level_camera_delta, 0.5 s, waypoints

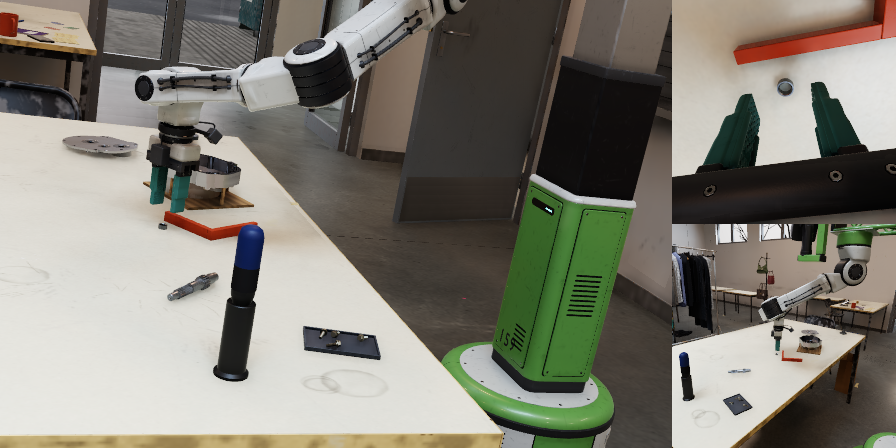R -245 499 1743, -1 100 0, 80 1 -60, 46. Base. Camera 553, 5 27 96, 99 -17 0

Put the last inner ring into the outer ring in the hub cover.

R499513499500500500496 B500500500
